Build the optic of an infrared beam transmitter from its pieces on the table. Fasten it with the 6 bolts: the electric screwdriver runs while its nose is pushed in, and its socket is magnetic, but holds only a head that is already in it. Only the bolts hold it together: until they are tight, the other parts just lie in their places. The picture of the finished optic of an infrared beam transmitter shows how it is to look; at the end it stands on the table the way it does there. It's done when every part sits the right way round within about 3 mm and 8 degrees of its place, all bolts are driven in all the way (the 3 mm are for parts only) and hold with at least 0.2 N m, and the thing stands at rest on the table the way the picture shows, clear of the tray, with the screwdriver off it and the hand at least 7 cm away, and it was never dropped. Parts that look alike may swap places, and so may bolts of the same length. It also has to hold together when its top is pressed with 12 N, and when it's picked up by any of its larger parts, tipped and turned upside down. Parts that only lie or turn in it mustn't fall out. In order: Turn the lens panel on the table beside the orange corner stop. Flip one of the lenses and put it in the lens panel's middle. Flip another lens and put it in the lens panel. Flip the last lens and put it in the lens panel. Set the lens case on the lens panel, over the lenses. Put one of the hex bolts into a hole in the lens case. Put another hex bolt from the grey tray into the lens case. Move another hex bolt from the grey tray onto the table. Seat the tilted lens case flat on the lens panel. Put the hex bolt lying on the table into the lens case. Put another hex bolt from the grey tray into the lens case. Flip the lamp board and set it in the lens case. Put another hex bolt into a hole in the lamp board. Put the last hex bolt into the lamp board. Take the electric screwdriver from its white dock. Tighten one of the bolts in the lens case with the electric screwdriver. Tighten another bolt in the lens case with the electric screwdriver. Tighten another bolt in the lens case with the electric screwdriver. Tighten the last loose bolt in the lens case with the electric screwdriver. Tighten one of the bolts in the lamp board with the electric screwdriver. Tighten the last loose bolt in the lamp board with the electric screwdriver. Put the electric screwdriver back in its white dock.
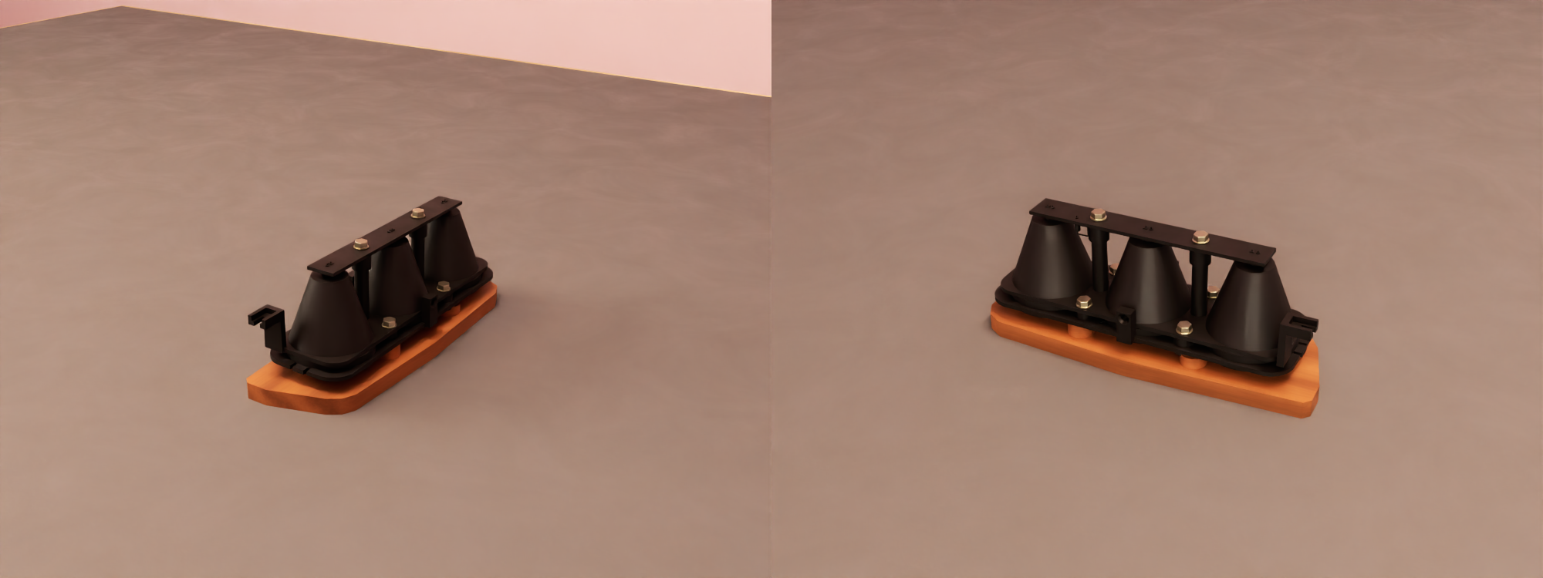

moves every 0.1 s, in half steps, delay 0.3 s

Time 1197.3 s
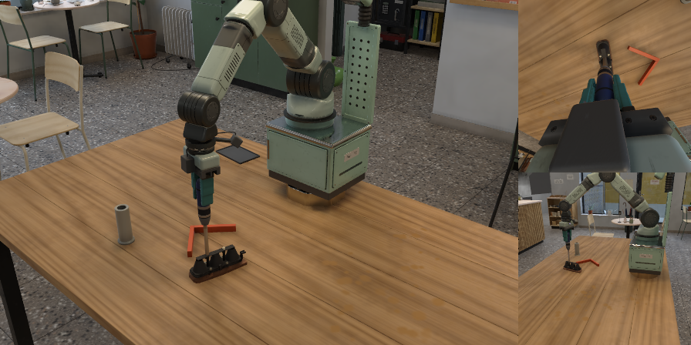C527 R462669546498600499446500584031e500564603

hold
hold
hold
hold
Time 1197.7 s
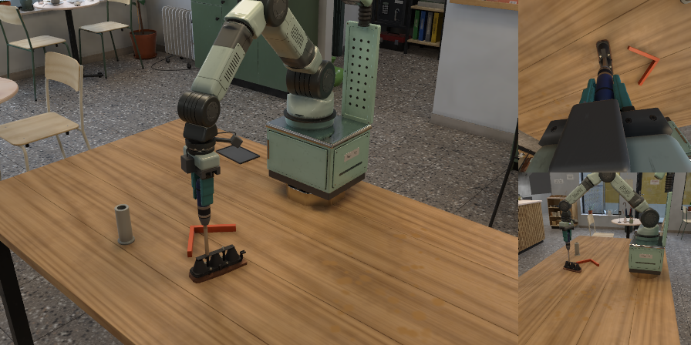C527 R462669546498600499446500584031e500564603

hold
hold
hold
hold
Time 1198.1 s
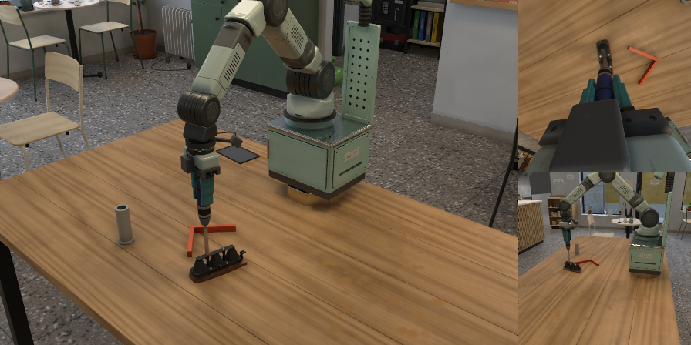C527 R462669546498600499446500584031e500564603

hold
hold
hold
hold
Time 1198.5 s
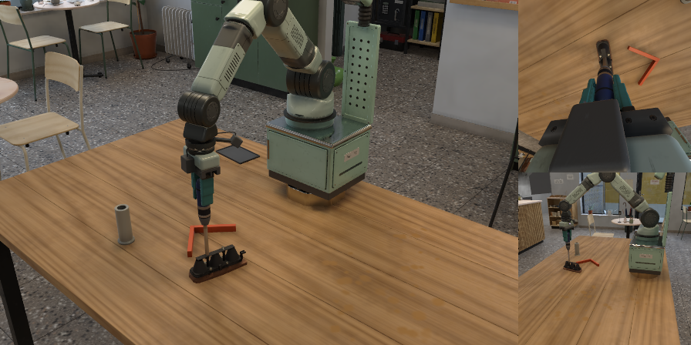C527 R462669546498600499446500584031e500564603

hold
hold
hold
hold
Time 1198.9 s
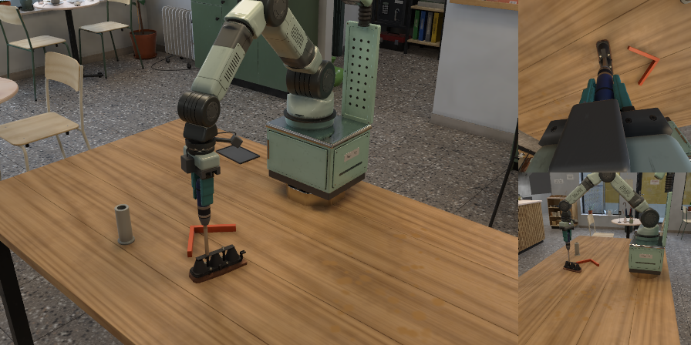C527 R462669546498600499446500584031e500564603

hold
hold
hold
hold
hold
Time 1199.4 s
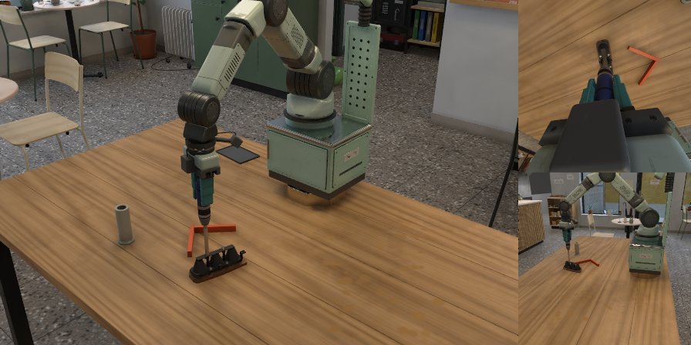C527 R462669546498600499446500584031e500564603

hold
hold
hold
hold
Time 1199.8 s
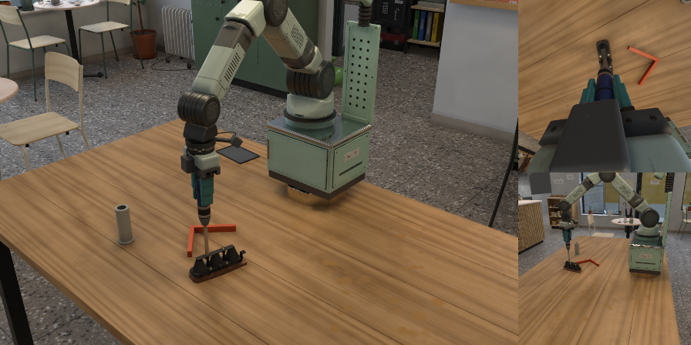C527 R462669546498600499446500584031e500564603

hold
hold
hold
hold
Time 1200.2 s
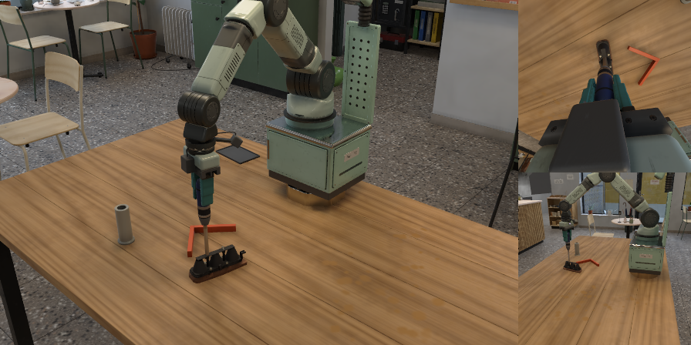C527 R462669546498600499446500584031e500564603

hold
hold
hold
hold
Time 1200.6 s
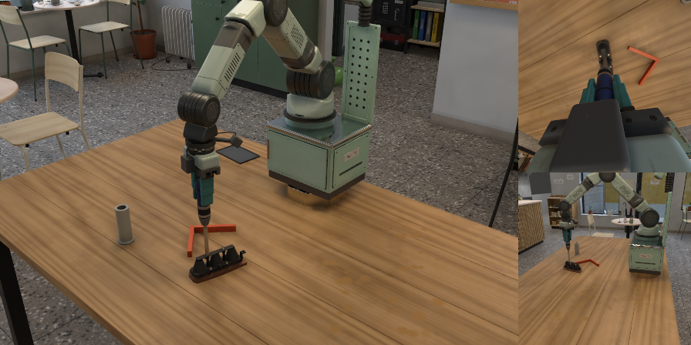C527 R462669546498600499446500584031e500564603

hold
hold
hold
hold
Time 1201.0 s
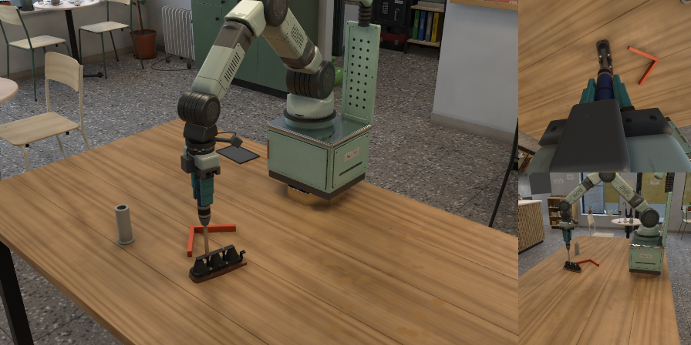C527 R462669546498600499446500584031e500564603

hold
hold
hold
hold
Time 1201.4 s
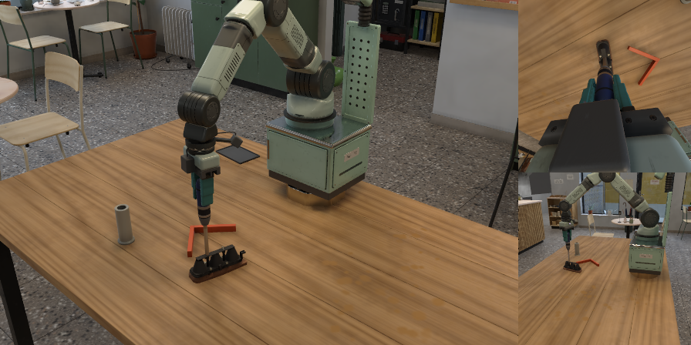C527 R462669546498600499446500584031e500564603

hold
hold
hold
hold
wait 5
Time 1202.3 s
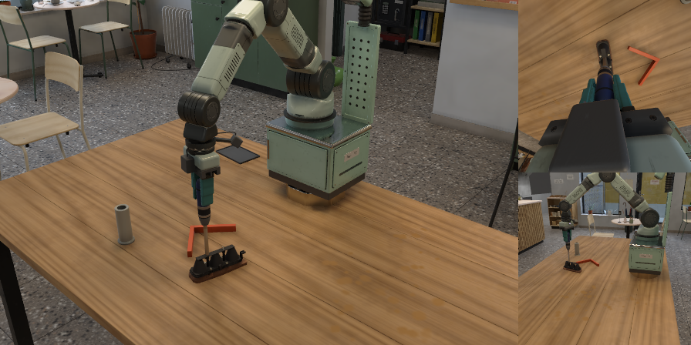C527 R462669546498600499446500584031e500564603

hold
hold
hold
hold
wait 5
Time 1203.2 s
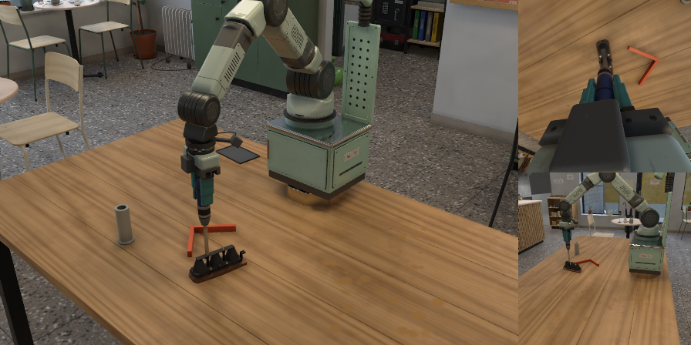C527 R462669546498600499446500584031e500564603

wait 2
R502510502
R502514502
R500514500
R500514500
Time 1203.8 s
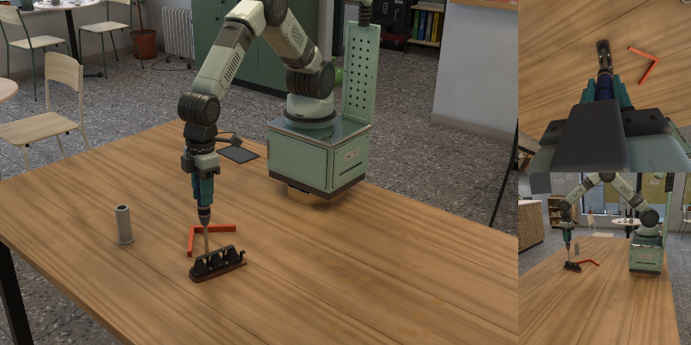C527 R462669546498600499446500584031e500564603

R500516502
hold
hold
R502516500500500500500
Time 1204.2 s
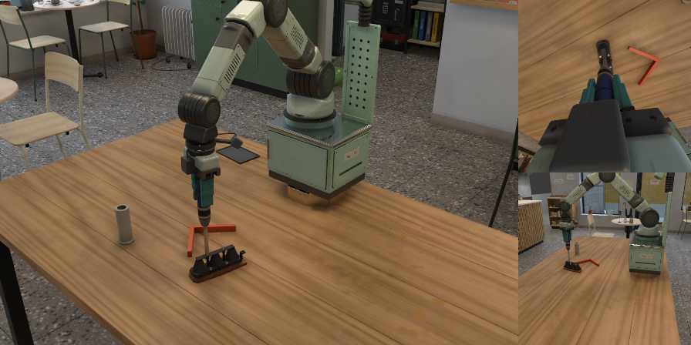C527 R462669546498600499446500584031e500564603

hold
R502518500
hold
hold
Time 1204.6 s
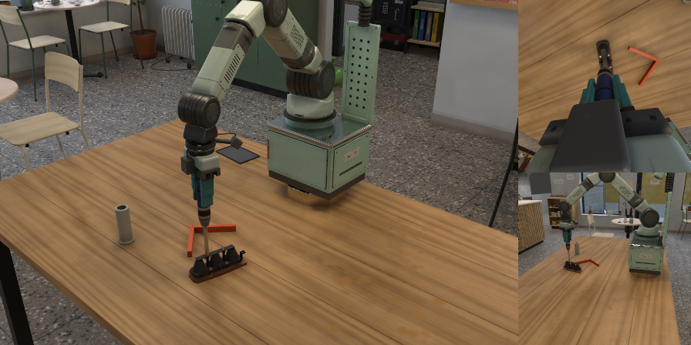C527 R462669546498600499446500584031e500564603

hold
hold
hold
hold
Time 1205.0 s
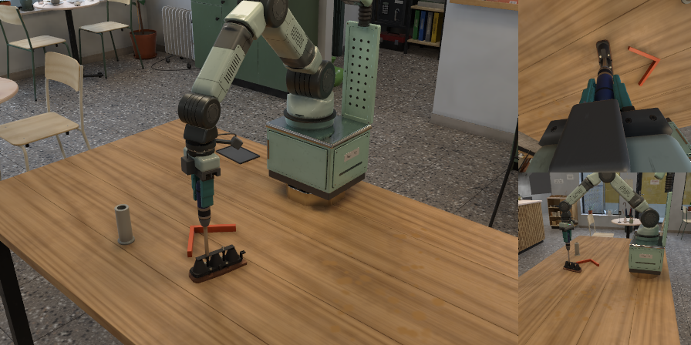C527 R462670546498600499445500584031e500564603

hold
R502516502
hold
hold
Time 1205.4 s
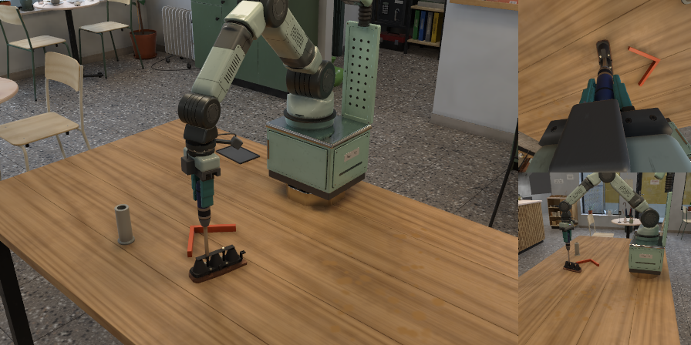C527 R462670546498600499445500584031e500564603

hold
hold
hold
hold
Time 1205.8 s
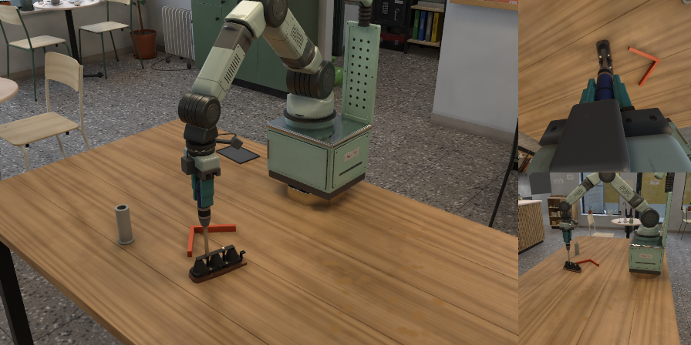C527 R462670546498600499445500584031e500564603

hold
hold
hold
hold
hold
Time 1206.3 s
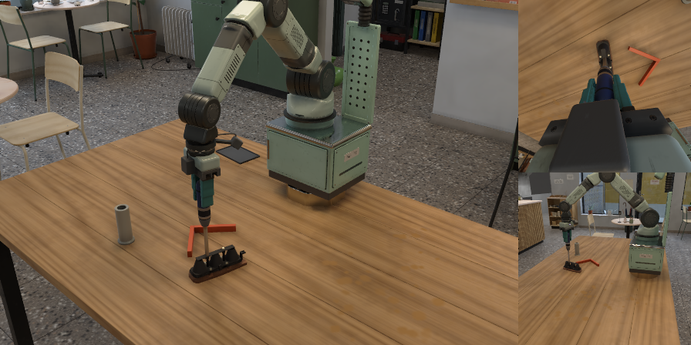C527 R462670546498600499445500584031e500564603

hold
hold
hold
hold
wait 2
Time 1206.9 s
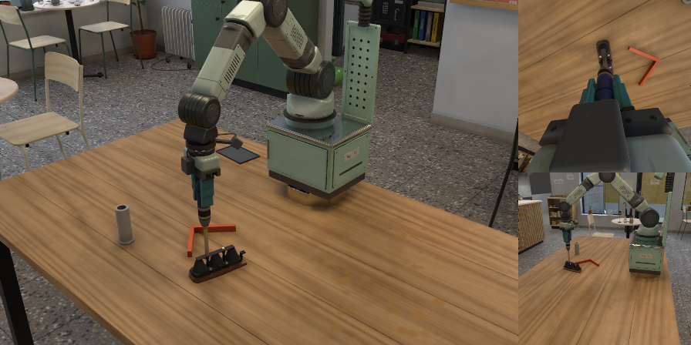C527 R462670546498600499445500584031e500564603

hold
hold
hold
hold
hold
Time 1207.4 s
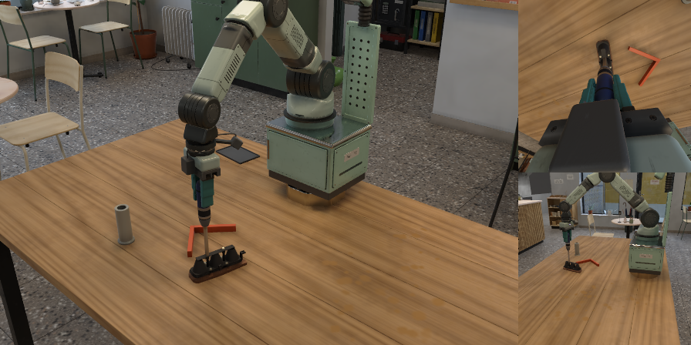C527 R462670546498600499446500584031e500564603

hold
hold
hold
hold
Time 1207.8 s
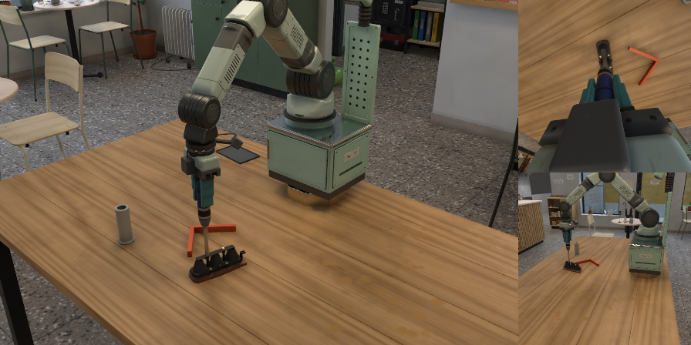C527 R462670546498600499446500584031e500564603

hold
hold
hold
hold
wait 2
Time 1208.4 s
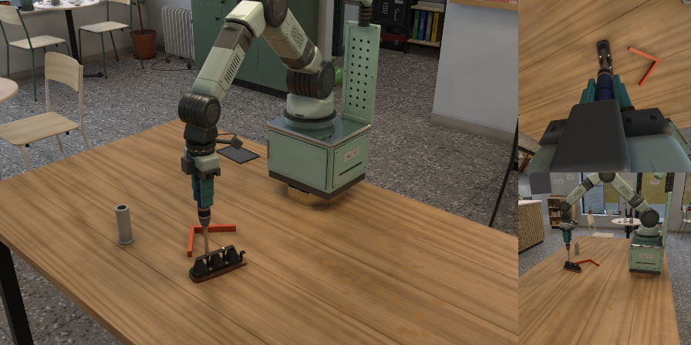C527 R462670546498600499446500584031e500564603

hold
hold
hold
hold
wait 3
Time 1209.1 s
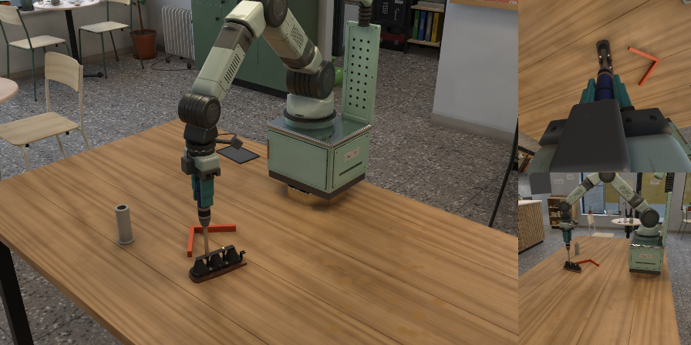C527 R462670546498600499446500584031e500564603

hold
hold
hold
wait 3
R502514502
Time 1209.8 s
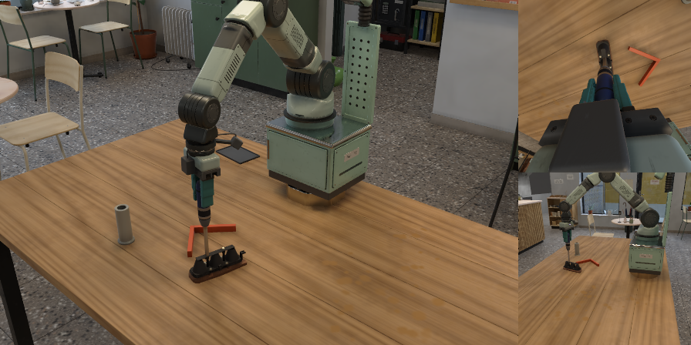C527 R462670546498600499446500584031e500564603

R502510502
R502504502
R502500502
R507498505497500504500
R517500510492500511500
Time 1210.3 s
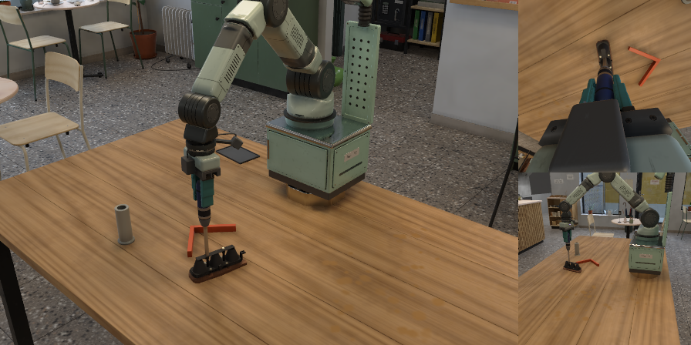C527 R462669546498600498446500584031e500564603

R526502516489500519500
R532504520487500522500
R535508523484500526500
R537510525482500526500
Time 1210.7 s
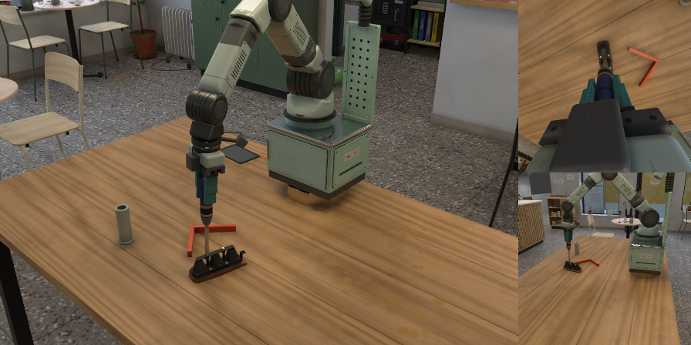C527 R464669547492600495445500584031e503561604

R535512525484500526500
R535514525485500524500
R530514520489500519500
R524510515494500513500
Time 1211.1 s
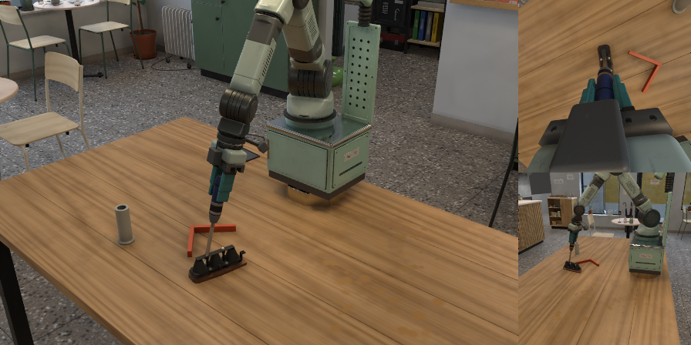C527 R472670552473595482446501584031e516554607

R513502508499502506500
R504496503
R497492504
R495490507
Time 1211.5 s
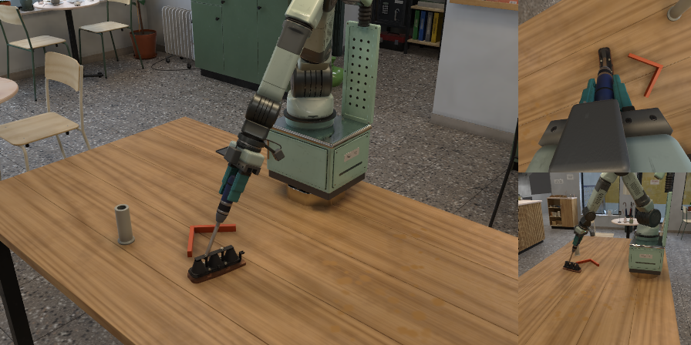C527 R476672555461588474445500584031e534554604

R493492509
R493494509
hold
hold
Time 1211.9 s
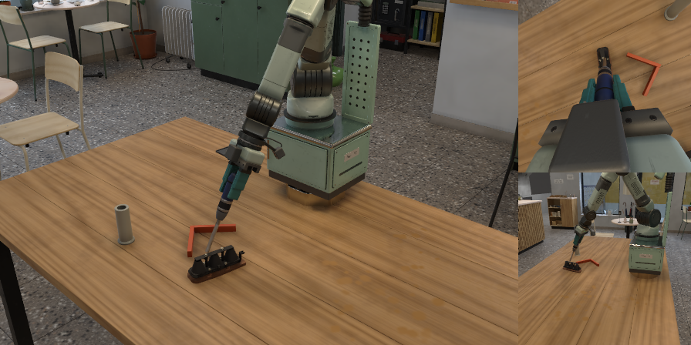C527 R476671557461588475446500584031e535553605

R500498500
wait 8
R500498500
hold
hold
hold
hold
hold
hold
hold
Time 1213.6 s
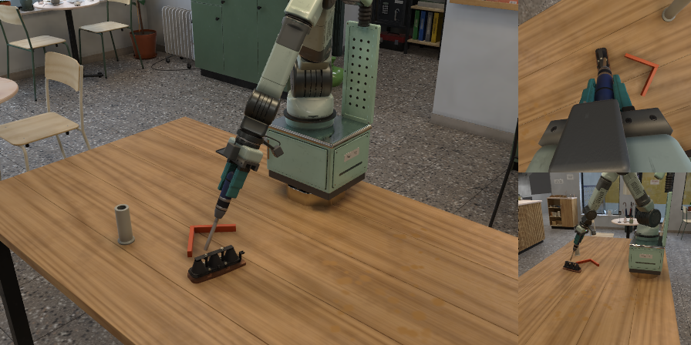C527 R476670558460588475446500584031e534553606

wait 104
R500496500
R496490497503500496500
R493482493506500489500
R489470488511500481500
R488462486515500476500
R488460484518500472500e421496530
R490466483518500470500
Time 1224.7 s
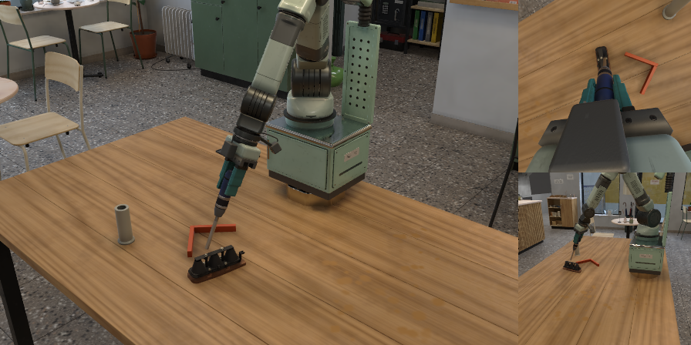C527 R475668557465591478446500584031e530551608

R490470483518500470500
R492474485516500474500
R493482489511500479500
R497488494508500487500
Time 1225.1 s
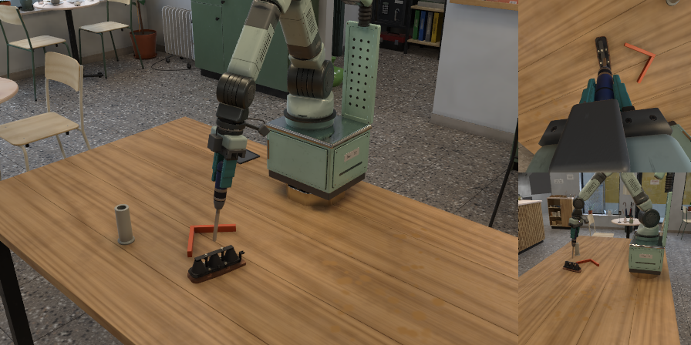C527 R473662554482598489446500584031e514550614

hold
hold
hold
R500498498
